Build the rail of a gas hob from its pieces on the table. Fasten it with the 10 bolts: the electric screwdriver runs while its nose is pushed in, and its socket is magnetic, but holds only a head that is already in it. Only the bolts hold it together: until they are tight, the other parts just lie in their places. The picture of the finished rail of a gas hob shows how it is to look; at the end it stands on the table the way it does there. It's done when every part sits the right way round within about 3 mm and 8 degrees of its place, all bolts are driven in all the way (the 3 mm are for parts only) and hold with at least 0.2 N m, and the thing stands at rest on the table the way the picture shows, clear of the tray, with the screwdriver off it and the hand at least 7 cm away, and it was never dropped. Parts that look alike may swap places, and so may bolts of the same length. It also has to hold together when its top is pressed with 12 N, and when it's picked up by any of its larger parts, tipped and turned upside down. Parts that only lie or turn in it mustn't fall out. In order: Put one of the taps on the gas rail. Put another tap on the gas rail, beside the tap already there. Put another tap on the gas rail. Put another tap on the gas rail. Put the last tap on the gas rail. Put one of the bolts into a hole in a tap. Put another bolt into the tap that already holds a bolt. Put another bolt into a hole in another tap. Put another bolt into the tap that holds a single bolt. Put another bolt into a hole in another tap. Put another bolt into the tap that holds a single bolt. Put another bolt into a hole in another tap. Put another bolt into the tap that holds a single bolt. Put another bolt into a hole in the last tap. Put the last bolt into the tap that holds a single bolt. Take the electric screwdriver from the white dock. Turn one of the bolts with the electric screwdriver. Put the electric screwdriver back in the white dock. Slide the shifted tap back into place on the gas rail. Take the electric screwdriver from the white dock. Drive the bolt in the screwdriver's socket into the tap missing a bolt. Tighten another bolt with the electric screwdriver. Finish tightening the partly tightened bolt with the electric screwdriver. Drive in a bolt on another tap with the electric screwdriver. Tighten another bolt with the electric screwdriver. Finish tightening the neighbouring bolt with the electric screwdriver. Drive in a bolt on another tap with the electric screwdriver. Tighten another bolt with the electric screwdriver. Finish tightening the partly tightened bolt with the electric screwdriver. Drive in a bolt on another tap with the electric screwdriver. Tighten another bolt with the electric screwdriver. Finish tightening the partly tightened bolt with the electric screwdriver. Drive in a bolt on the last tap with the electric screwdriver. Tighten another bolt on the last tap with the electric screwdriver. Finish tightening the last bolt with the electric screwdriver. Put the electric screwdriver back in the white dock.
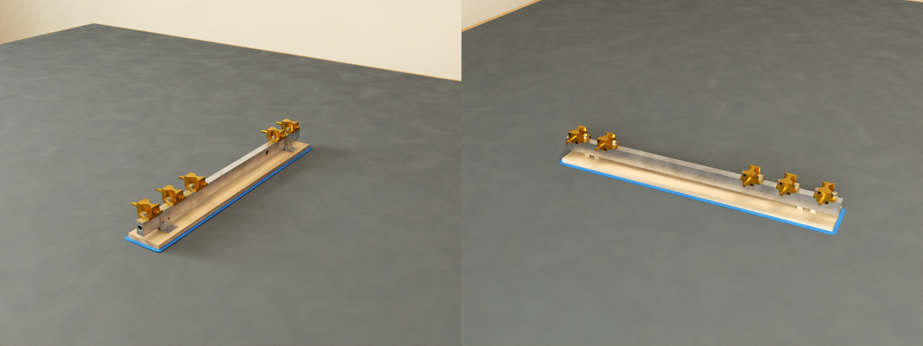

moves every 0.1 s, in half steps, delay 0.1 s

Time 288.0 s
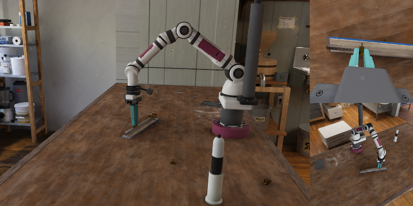C515 R481610566505600498542499591011

R503504500
R504504501
R504504501501500501500
R504506501503500506500
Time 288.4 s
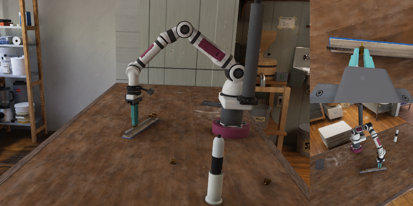C515 R481610566503600498543500590011

R504504499503500506500
R504504499504500504500
R501504499
hold
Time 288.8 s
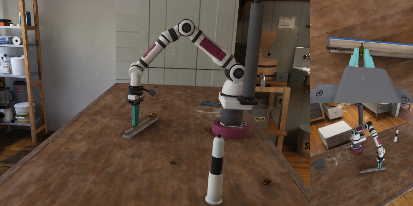C515 R482610566499600501543499591011

hold
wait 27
R500504500499500499500
R500502500496500493500
R499500501493500487500
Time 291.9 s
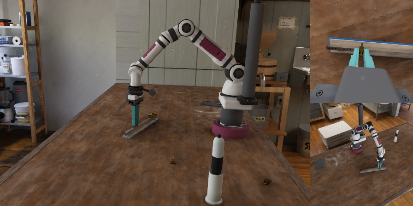C515 R482610566500600501542499591011

R497502503493500487500
R499502501494500489500
R500504500
R501504501499500496500
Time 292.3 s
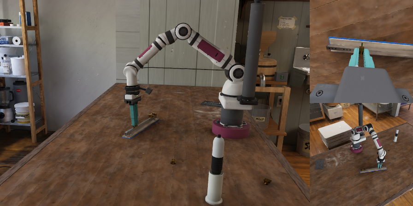C515 R481610566509600496542500591011

R503504500
R504504499501500501500
hold
R506504500501500504500
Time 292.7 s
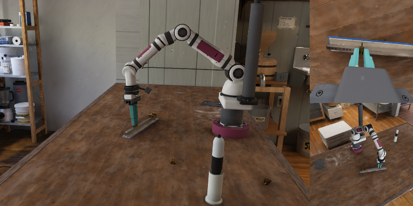C515 R481611566509599496542500591011

R507504501501500504500
hold
R506504500501500499500
R504504499503500500500
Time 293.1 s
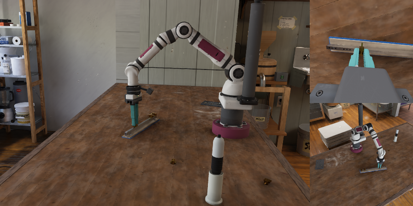C515 R481610566506600497542501591011

R503504497
R501504496
hold
hold
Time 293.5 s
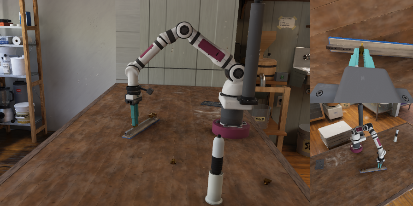C515 R481610566506600498542499591011

R503504497500500503500
R503504500
hold
R504504501500500500500
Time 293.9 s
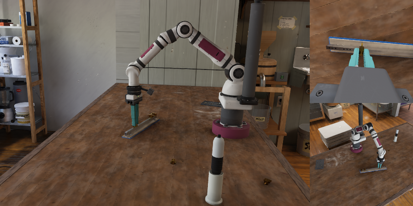C515 R482610566504600499542500591011

R506504500501500504500
R506506500504500507500
R504504499504500504500
R503504497503500503500
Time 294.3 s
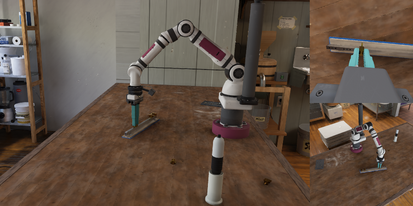C515 R482611566500600500542500591011

hold
R501504499499500499500
hold
hold
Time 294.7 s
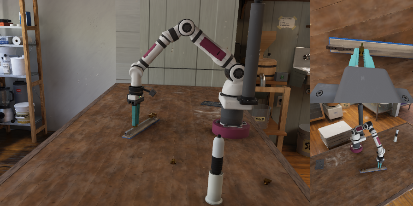C515 R482610566499600501542500591011

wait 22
R501504499500500500509
hold
hold
R500504500
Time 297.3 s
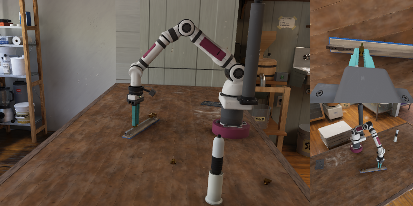C515 R482611566499600501542500591011

hold
hold
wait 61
R500502500500500500518
hold
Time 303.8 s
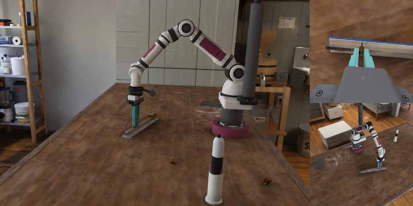C515 R482611566499600501542500591011

hold
hold
hold
hold
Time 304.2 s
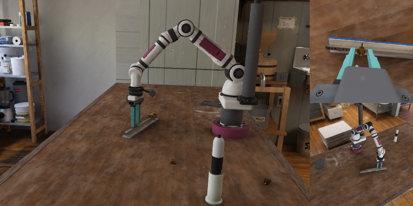C515 R482611566500600501542500591029

R500490500
R500474500
R503462494500500500521
R508460486500498500500
R519462466500490500500
